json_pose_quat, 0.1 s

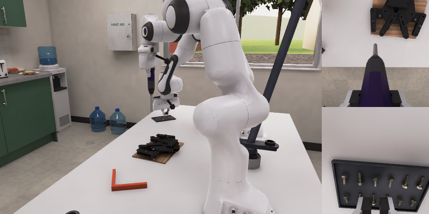R 554 -493 46, 0 0 -100, 67 74 0, 10. L 504 -114 368, 0 0 -100, 0 100 0, 34. Camera 17 1080 545, 33 -91 -26, -94 -34 -1
{"right": {"position": [0.554, -0.493, 0.046], "rotation": [0.001, -0.359, -0.933, 0.002], "gripper": 0.010}, "left": {"position": [0.504, -0.114, 0.368], "rotation": [0.001, -0.002, 1.000, -0.001], "gripper": 0.034}}

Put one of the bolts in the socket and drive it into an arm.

{"left": {"position": [0.504, -0.114, 0.369], "gripper": 0.024}}
